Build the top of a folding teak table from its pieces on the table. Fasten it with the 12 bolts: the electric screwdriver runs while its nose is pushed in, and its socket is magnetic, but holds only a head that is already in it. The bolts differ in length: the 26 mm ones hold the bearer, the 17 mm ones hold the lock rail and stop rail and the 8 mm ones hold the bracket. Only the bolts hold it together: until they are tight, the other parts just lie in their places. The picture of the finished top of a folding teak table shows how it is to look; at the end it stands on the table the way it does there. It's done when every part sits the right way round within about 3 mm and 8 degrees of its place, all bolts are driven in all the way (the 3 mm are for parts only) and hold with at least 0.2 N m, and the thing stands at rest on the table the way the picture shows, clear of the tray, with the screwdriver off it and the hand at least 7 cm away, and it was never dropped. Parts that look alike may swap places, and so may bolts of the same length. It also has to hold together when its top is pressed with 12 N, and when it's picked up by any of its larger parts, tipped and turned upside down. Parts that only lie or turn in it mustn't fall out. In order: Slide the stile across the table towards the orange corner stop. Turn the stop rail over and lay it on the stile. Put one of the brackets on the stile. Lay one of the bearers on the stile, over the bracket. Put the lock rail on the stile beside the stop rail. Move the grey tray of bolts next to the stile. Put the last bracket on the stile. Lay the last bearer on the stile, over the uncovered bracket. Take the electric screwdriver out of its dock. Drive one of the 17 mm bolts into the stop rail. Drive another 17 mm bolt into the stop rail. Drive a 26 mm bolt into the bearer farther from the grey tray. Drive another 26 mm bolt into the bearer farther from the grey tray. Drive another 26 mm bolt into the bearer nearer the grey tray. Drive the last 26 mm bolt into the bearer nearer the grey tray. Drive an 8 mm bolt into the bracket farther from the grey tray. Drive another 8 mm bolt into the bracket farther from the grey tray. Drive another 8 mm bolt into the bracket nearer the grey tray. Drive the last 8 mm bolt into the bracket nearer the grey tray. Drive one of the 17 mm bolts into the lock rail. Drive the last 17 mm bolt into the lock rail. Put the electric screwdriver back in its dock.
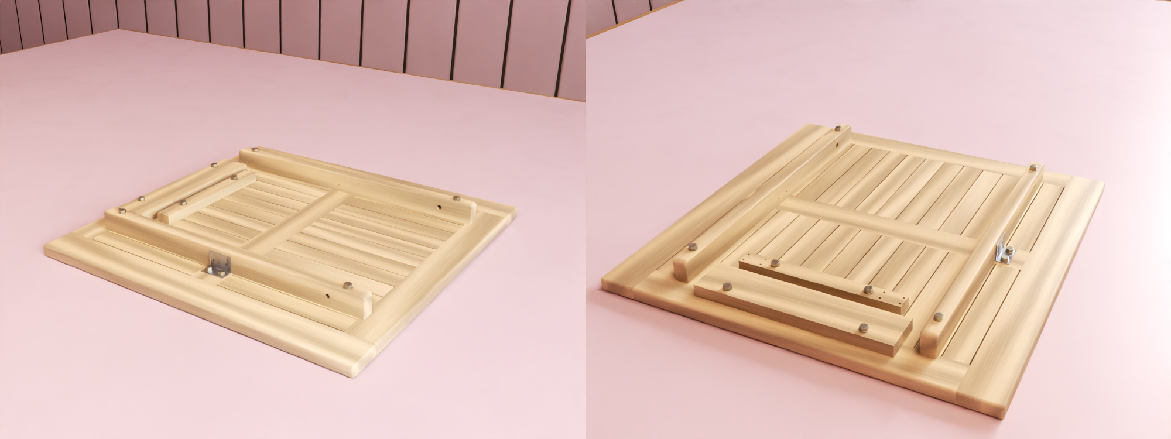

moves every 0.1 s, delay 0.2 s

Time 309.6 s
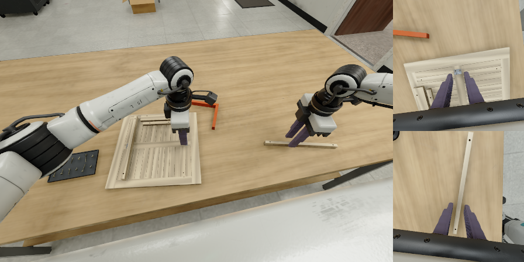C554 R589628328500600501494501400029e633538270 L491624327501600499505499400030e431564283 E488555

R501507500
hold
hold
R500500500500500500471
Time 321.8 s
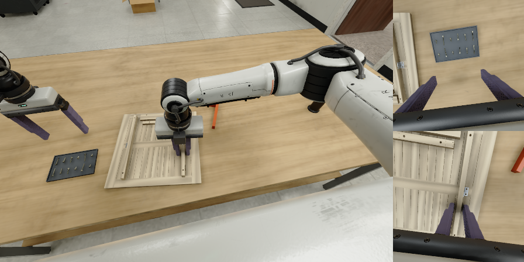C554 R490630316499600500600501505024e564547315 L392616327500600498402500480116e379549252 E488555

R500495500
R500488500
R500479500
R500470501
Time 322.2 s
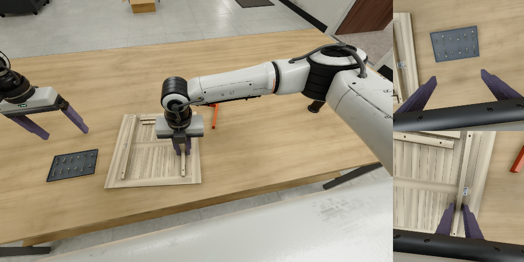C555 R490629316499600500600501505024e565547315 L392616327500600498402500480116e379549252 E488555

R500467500
R500469500
R500477500
R500488500
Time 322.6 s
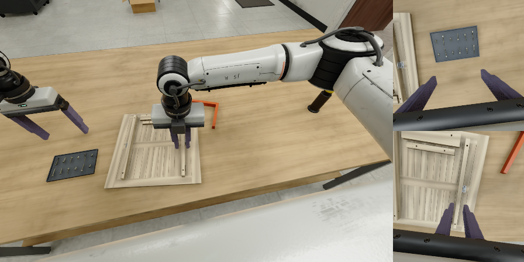C554 R490616316499600501600501505024e566541316 L392616327500600498402500480116e379549252 E488555

hold
R500500500
hold
hold
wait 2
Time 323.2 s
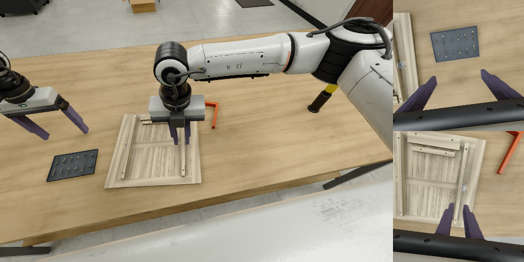C555 R490611316499600500600501505024e566538316 L392616326500600498402500480116e379549252 E488555

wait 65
B491500500
B477500499
B464500499
L501497499 B462500499
L500499500 B470500500
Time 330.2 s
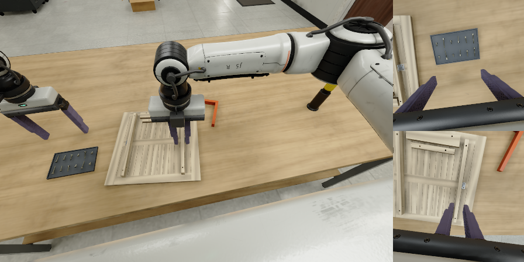C555 R490611315499600500600501505024e566538315 L392616326500600498402500480116e380548251 E488555

B486500500
hold
hold
L500501500
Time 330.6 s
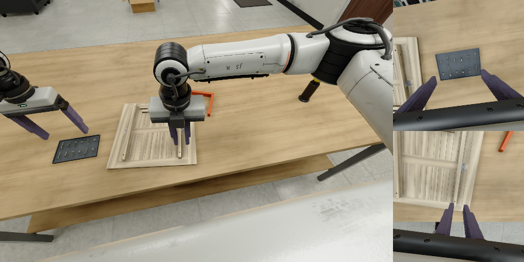C554 R490611316499600501600501505024e566538317 L391615327500600499402500480116e379549253 E488555

hold
hold
hold
hold
